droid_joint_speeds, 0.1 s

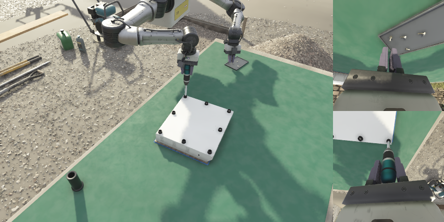R joints 74 95 -76 125 90 -87 105, 334 -474 233, 0 0 -100, -97 -26 0, 31. L joints 61 24 -86 105 58 -77 20, 450 14 49, 10 -19 -98, 87 50 0, 8. Torso joints 314. Base. Camera 667 -1350 878, -32 63 -70, 89 45 -1

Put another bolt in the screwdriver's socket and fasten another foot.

[-0.03, 0.00, -0.03, 0.01, -0.03, 0.05, 0.02, 1.00, 0.00, 0.00, 0.00, 0.00, 0.00, 0.00, 0.00, 0.90, 0.000, 0.000, 0.000, 0.00]
